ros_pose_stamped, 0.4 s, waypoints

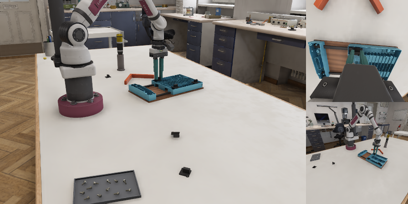R 389 135 811, 0 0 -100, 98 21 0, 17. Camera -106 -1009 1186, 35 86 -38, 93 -38 0
pose: {position: {x: 0.3894, y: 0.1354, z: 0.8107}, orientation: {x: 0.627, y: 0.779, z: 0.000, w: 0.002}}
gripper: {position: 0.0171}

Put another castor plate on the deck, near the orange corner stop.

pose: {position: {x: 0.3892, y: 0.1355, z: 0.8097}, orientation: {x: 0.623, y: 0.782, z: 0.000, w: 0.002}}
gripper: {position: 0.0271}
